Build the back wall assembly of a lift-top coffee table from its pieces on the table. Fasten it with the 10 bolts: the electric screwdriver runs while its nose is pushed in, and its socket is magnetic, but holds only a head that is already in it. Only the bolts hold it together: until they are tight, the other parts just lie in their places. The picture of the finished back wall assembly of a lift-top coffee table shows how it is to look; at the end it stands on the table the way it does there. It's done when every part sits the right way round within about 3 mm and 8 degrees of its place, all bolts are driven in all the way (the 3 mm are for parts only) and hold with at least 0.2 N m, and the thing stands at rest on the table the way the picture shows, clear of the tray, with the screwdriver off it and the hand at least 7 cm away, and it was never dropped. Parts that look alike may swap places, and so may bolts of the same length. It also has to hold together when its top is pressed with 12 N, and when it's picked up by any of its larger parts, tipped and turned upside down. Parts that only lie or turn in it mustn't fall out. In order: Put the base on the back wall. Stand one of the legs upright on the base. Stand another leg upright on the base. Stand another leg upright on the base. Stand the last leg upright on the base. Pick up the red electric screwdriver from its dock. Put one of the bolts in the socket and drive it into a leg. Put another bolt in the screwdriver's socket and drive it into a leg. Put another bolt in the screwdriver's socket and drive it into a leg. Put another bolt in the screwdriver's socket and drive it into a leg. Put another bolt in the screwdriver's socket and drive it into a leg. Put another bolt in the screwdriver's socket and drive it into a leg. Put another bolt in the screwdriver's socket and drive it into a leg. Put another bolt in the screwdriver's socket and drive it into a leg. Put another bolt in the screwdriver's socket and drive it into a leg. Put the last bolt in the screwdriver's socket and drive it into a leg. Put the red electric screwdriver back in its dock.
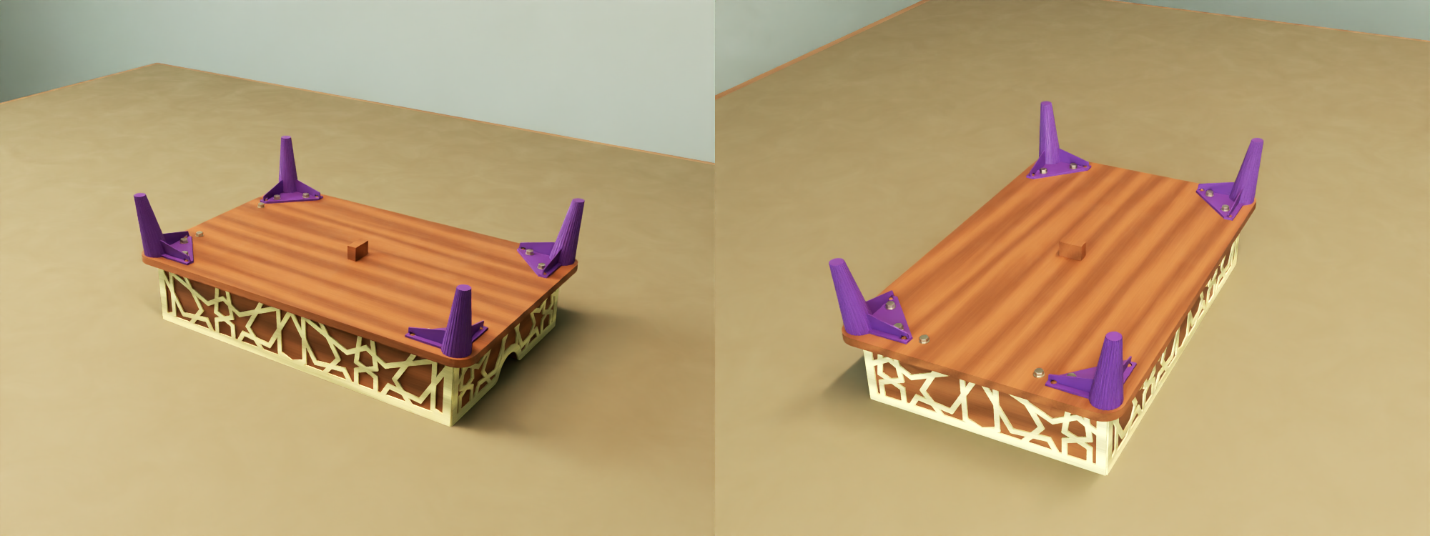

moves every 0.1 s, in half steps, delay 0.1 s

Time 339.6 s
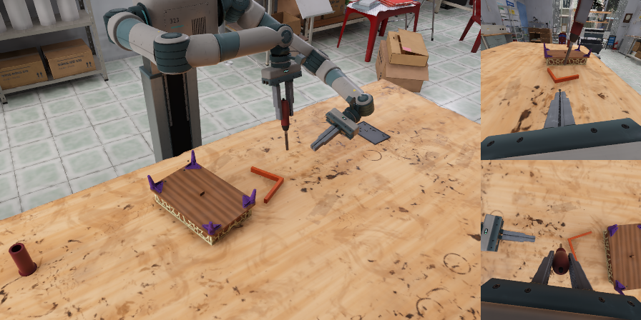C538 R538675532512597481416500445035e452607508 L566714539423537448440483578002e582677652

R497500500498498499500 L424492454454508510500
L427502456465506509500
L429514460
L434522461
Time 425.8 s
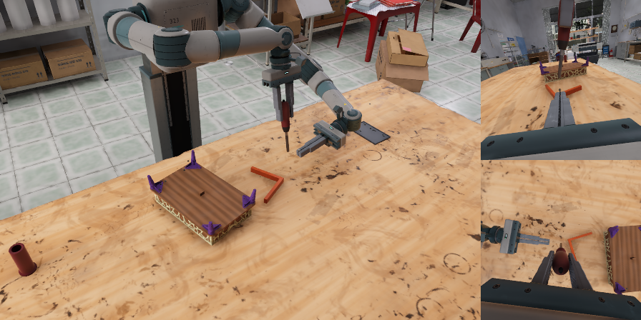C538 R538676531512598481417500444035e452604508 L552715531419519445444499583002e574686646

L457514474
L474508485
hold
hold
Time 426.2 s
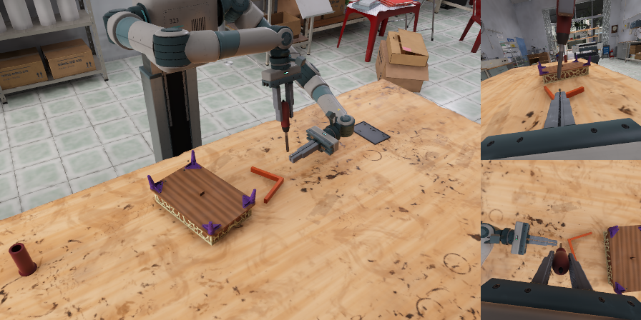C538 R538676531512598481417500444035e452604508 L546717527419519445444500583002e571689643

hold
L497498500
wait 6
R500500503
R508508509
R516518512
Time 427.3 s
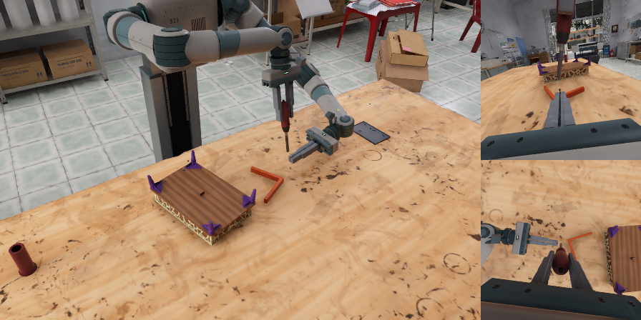C538 R538676531512598481417500444035e452604508 L545718527419519445444500583002e571689643

R516524512
R513524510
R504518508
hold
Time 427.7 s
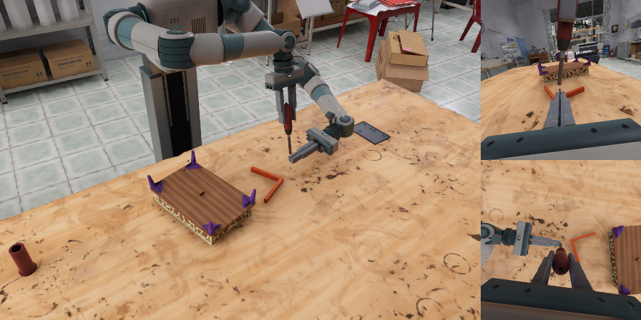C538 R541680533512598481417499444035e455606510 L545718527419519445444500583002e571689643

R498502503
hold
hold
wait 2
R497498500
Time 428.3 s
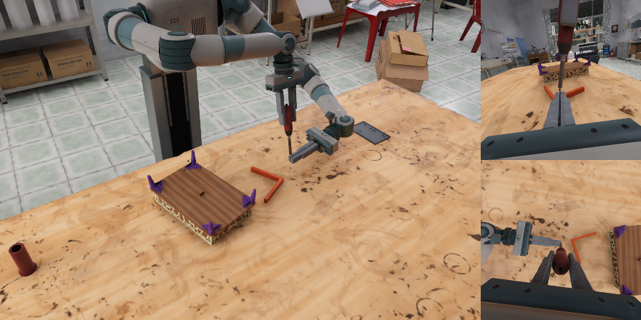C538 R541681533512598481417500444035e456607510 L545718527419519445444500583002e571689643

R496500502
R496502502
R496504502
R496506502
R497506500
